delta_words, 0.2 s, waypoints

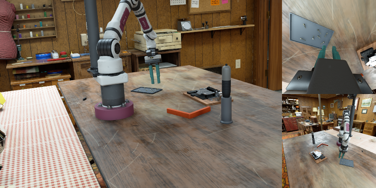R 53 390 1771, 6 98 -17, 94 -11 -32, 22. Camera 450, -2 25 97, 100 7 0

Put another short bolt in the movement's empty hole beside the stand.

R left 42 down 13 away 19 tipaway 14 cw 8 tipright 1
